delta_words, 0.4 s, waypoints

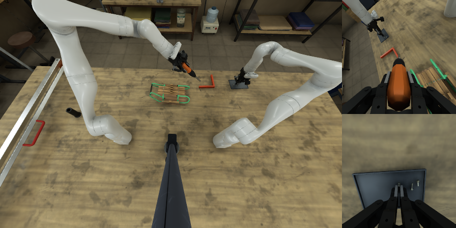R 567 775 631, 0 100 0, -100 0 2, 2. L 92 553 577, 69 72 -1, -42 39 -82, 33. Camera 803, 0 91 41, 100 0 0

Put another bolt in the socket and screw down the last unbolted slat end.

R left 2 up 3 near 1 tipaway 0 close 2 L up 1 tipaway 0 close 10
